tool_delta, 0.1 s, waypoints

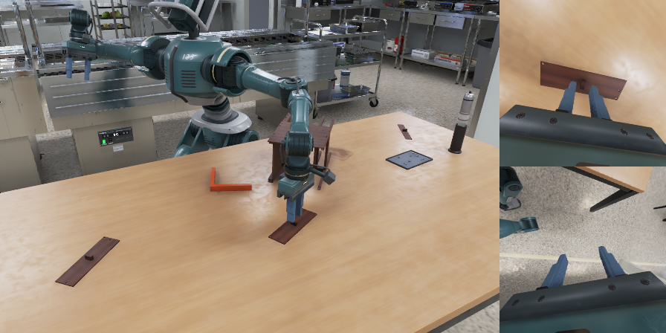R -650 349 1454, -10 95 -29, -60 -29 -74, 59. L 121 584 871, 0 100 1, -61 1 -79, 26. Base. Camera 621, 0 45 89, 100 0 0

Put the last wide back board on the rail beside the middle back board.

R499499500 L500500508500501501500 B500500500
